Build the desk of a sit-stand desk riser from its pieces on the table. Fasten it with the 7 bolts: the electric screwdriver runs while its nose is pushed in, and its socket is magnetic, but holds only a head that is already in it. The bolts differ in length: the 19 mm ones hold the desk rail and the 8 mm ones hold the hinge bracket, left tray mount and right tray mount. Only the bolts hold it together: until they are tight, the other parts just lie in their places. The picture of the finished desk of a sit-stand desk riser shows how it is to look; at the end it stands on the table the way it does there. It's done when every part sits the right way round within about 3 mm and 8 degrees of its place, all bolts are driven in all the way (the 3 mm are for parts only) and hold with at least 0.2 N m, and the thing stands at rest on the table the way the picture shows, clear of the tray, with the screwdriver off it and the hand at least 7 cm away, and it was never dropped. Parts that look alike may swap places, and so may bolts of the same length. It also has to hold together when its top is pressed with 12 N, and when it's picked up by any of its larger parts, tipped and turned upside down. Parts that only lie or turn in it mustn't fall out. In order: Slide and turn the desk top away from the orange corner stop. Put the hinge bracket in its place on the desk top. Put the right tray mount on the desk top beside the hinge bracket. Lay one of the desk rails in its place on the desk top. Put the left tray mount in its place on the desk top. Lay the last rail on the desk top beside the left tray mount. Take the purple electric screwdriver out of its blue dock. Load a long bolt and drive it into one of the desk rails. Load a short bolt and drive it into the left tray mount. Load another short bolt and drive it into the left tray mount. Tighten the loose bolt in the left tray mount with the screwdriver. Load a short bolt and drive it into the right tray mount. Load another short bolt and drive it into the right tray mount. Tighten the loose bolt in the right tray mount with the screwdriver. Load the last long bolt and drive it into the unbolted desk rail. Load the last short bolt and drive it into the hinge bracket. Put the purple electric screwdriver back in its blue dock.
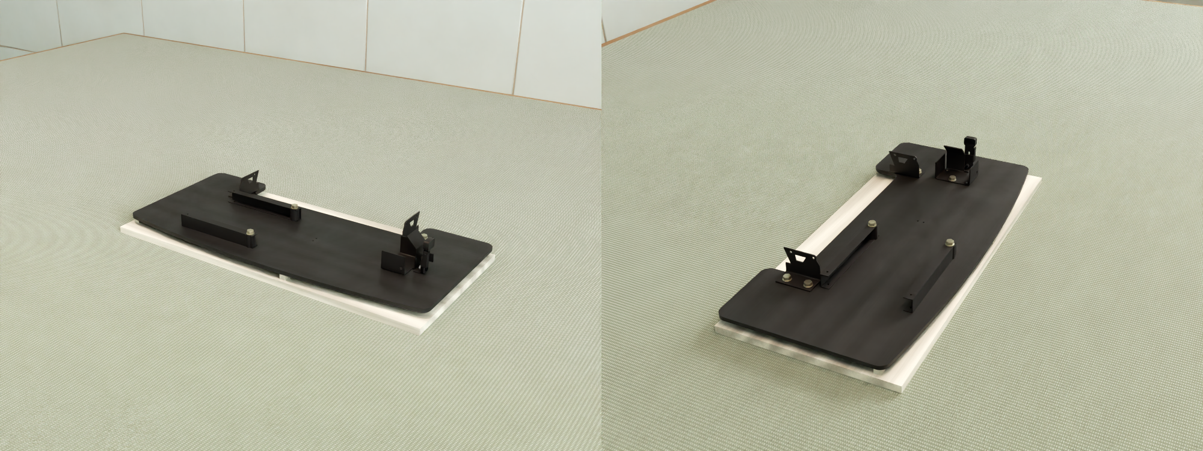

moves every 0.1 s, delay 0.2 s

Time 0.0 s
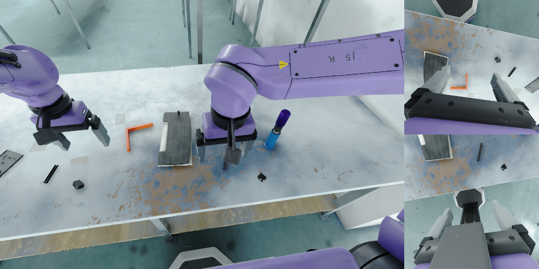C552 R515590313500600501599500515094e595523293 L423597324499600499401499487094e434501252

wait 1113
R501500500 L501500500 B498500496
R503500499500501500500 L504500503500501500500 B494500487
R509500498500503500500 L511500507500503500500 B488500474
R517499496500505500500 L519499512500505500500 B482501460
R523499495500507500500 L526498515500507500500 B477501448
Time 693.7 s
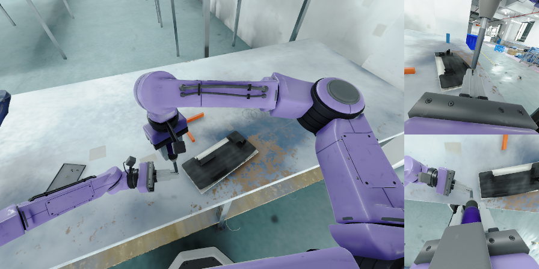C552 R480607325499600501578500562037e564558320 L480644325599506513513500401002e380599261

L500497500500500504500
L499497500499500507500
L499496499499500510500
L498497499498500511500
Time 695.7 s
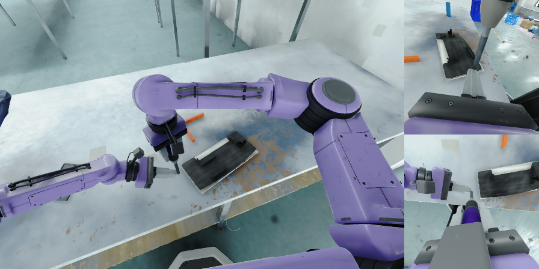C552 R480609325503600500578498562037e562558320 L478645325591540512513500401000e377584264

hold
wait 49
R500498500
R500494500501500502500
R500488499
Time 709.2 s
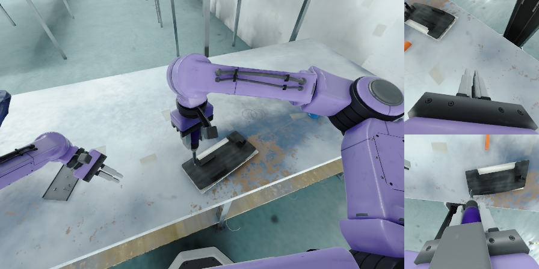C552 R496601331499600502578500562037e581557318 L428647321567573486454527415009e371574254

R554519519 L427503499516527520500
R546524517 L427502499516527520500
R532526512e524520488 L427502500516528521500
R519526507 L427503501516528521500e496500482
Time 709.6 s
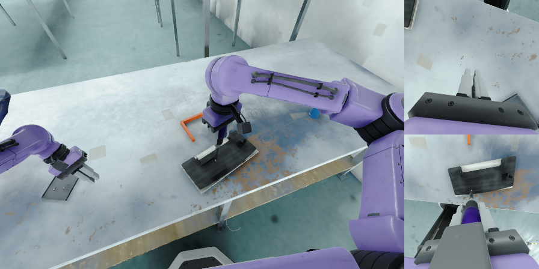C552 R517606338499600502578500562037e597562312 L403648321542589484424526441009e370572251

R508519502 L428503502515527520500
R503512500500500500500 L429503502515526520500
L437506502514523518500
L448513501511520515500
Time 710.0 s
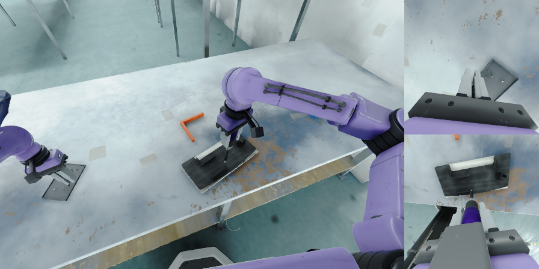C552 R525614341499600502578500562037e602569309 L384649321521597490407517466009e369572245

R500499500 L464519500508514510500
L479523500
L490519500
L497512500
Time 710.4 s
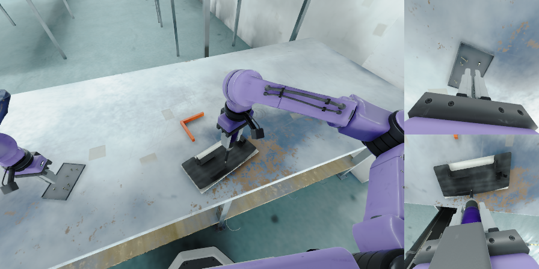C552 R525615341499600502578500562037e603569309 L365651322503600501400503491009e368572241

hold
hold
hold
L500500500
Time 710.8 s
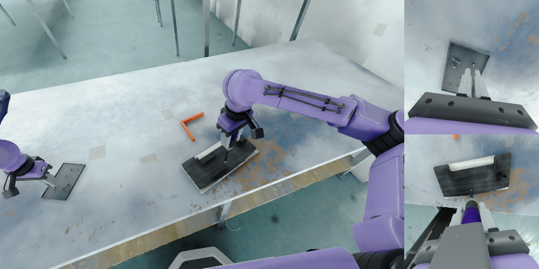C552 R525615341499600502578500562037e603569309 L361657322500600503400500496009e368573241

hold
hold
hold
hold
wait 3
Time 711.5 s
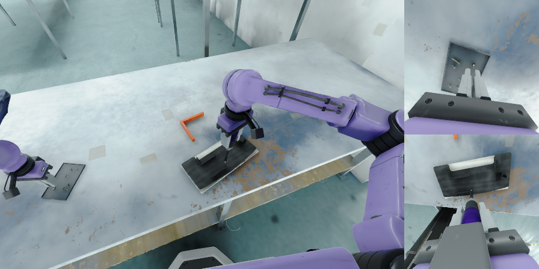C552 R525615342499600502578500562037e603569309 L361657322500600504400500496009e368573241

hold
hold
hold
hold
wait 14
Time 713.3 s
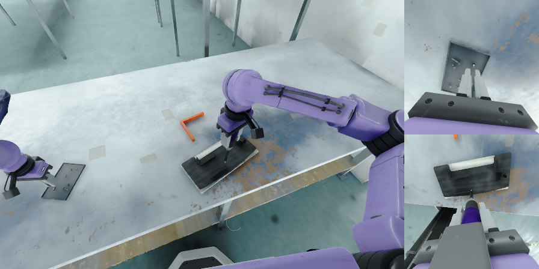C552 R525615342499600502578500562037e603569309 L361657322500600504400500496009e368573241

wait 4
L500502499500502501500
L500505499500504501500
L500507499500506500500
L500508499500506500500
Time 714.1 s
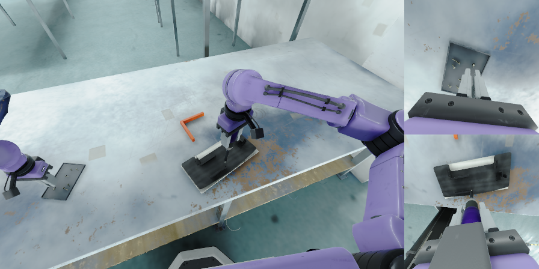C552 R525615342499600502578500562037e603569309 L361657322499600504400500496009e368573241

L499508500501507500500
L500508500
L500508500
L500508500500502500500
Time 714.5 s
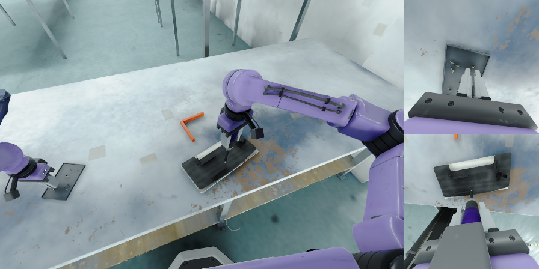C552 R525615342499600502578500562037e603569309 L361659322499600504400499503009e368573242

L500508500
L500508500
L500507499
L500500500
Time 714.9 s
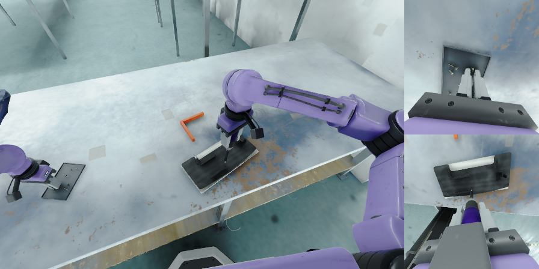C552 R525615342499600502578500562037e603569309 L361662322500600504400499506009e369573242

hold
hold
hold
hold
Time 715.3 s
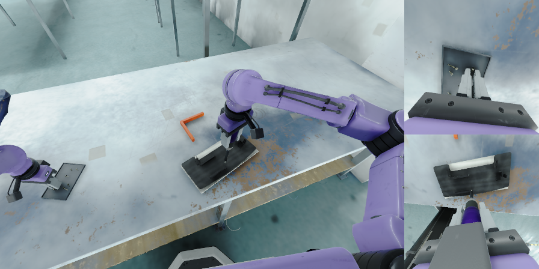C552 R525615342499600502578500562037e603569309 L361662322499600504400499506009e368573243

hold
hold
hold
hold
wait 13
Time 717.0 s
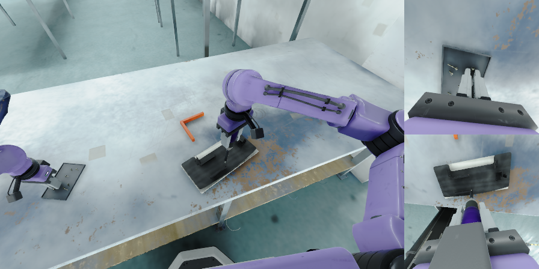C552 R525615342499600502578500562037e603569309 L361662322500600504400499506009e369573243

hold
hold
hold
hold
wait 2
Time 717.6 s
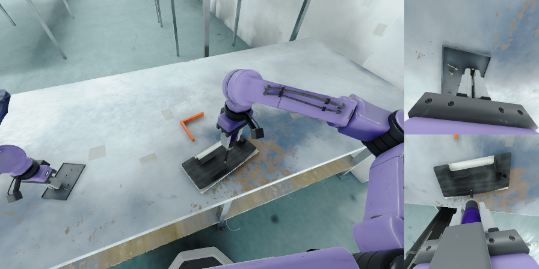C552 R525615342499600502578500562037e603569309 L361662322500600504400499506009e369573243

hold
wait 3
L500500499500500500497
hold
hold
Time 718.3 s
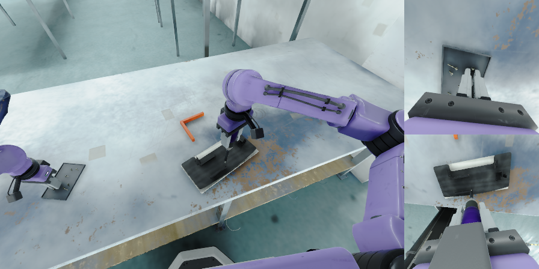C552 R525615342499600502578500562037e603569309 L361662322500600504400499506009e369573243

hold
hold
hold
hold
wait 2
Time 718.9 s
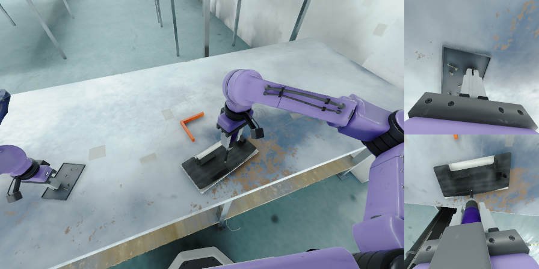C552 R525615342499600502578500562037e603569309 L361662322500600504400499506002e369573243

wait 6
L500500500500500500497
L500495500
L500489500
L500483500500500500508
L499481500
L499485500
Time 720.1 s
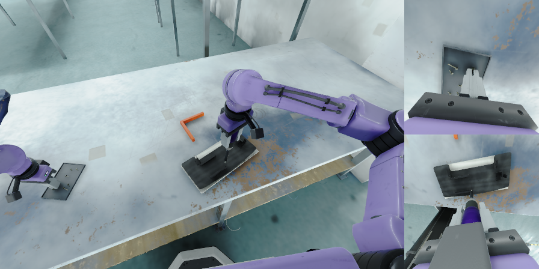C552 R525615342499600502578500562037e603569309 L361661322500600504400499506002e369573242

hold
hold
hold
hold
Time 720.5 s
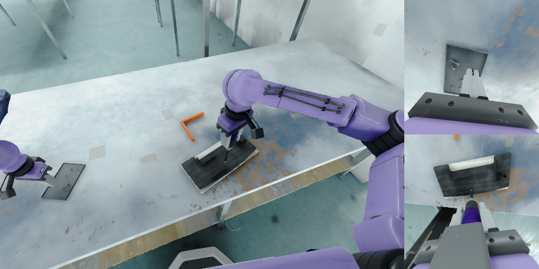C552 R525615342499600502578500562037e603569309 L361656322499600504400499506002e368572241

hold
hold
hold
hold
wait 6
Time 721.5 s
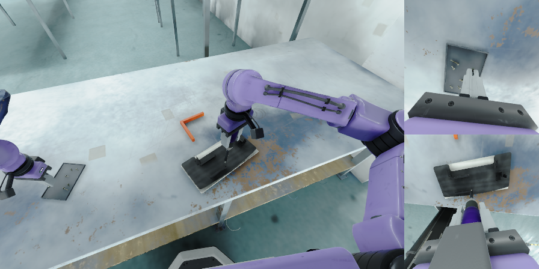C552 R525615342499600502578500562037e603569309 L361656322500600504400499506002e368572241

hold
hold
hold
hold
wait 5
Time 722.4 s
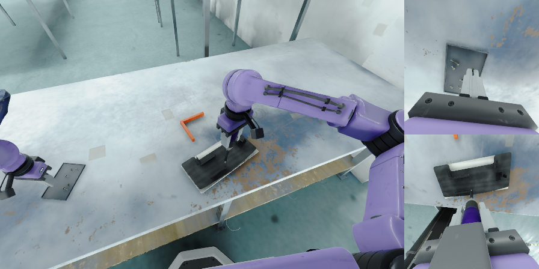C552 R525615342499600502578500562037e603569309 L361656322500600504400499506002e368572241

hold
hold
hold
hold
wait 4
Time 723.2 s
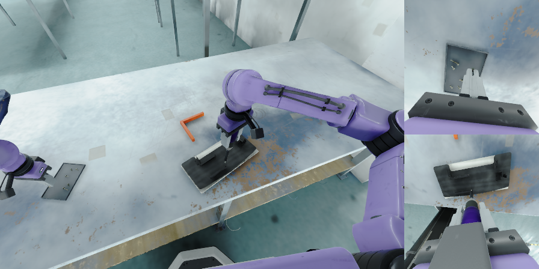C552 R525615342499600502578500562037e603569309 L361656322500600504400499506002e368572241

hold
hold
hold
hold
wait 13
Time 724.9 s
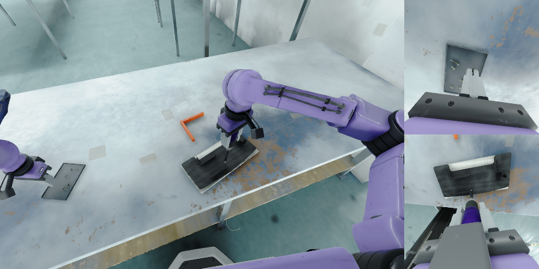C552 R525615342499600502578500562037e603569309 L361656322500600504400499506002e368572241

hold
hold
hold
hold
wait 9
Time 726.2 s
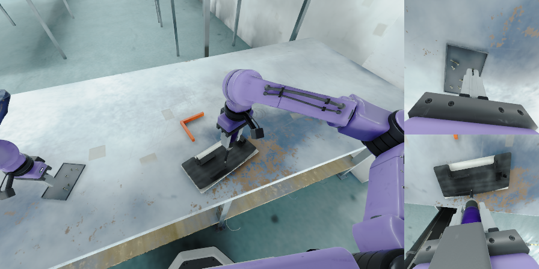C552 R525615342499600502578500562037e603569309 L361656322500600504400499506002e368572241

hold
hold
hold
hold
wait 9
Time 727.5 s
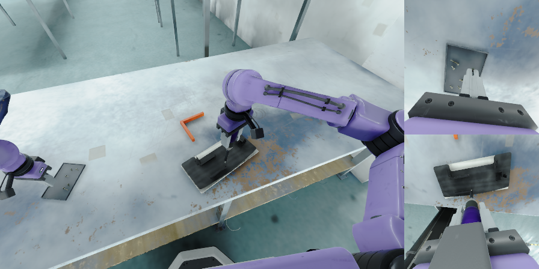C552 R525615342499600502578500562037e603569309 L361656322500600504400499506002e368572241

hold
hold
hold
hold
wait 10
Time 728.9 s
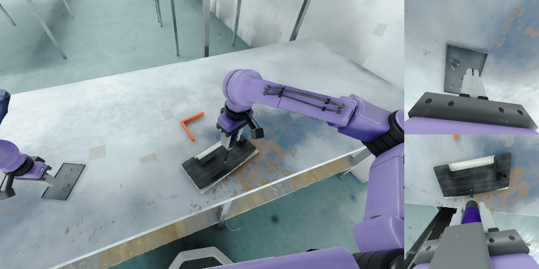C552 R525615342499600502578500562037e603569309 L361656322500600504400499506002e368572241

hold
hold
hold
hold
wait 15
